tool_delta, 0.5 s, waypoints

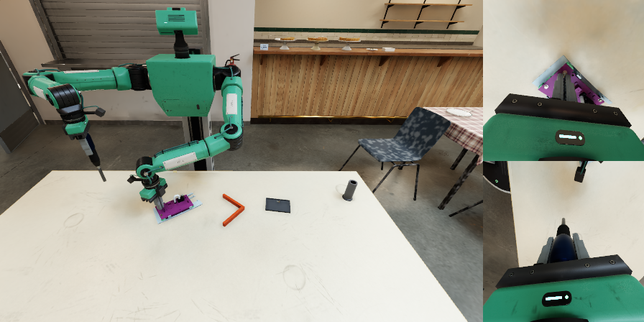R -585 451 733, 3 100 1, 37 0 -93, 37. L -353 722 695, 8 100 -3, 36 -1 93, 3. Base. Camera 1510, 1 56 83, 100 -1 0

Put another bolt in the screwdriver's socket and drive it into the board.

R500500499500500500463 L498501486500500500498 B500500500
